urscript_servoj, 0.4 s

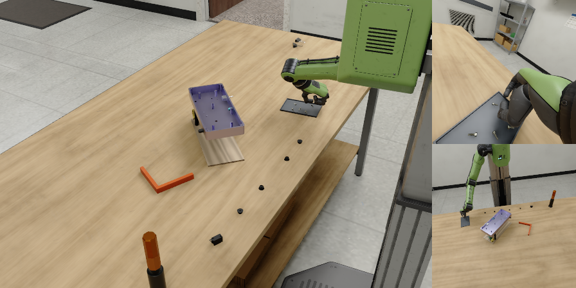R joints 2 32 67 -97 151, 294 -531 26, 9 -26 -96, -91 -42 3, 3, tips 17 34 106, 18 60 108, 6 43 74, -10 40 66. Torso joints 816. Base. Camera -25 1010 937, 36 -73 -58, -91 -42 -4
servoj([0.0395, 0.5611, 1.1727, -1.6991, 2.6334])
rq_move(247)
set_thumb([0.017, 0.034, 0.106])
set_index([0.018, 0.060, 0.108])
set_middle([0.006, 0.043, 0.074])
set_ring([-0.010, 0.040, 0.066])
set_torso([0.816])
set_base([0.000, 0.000, 0.0000])

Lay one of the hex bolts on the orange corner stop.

servoj([0.0657, 0.5543, 1.1105, -1.6459, 2.6187])
set_middle([0.006, 0.043, 0.075])
set_base([0.000, 0.000, -0.0001])
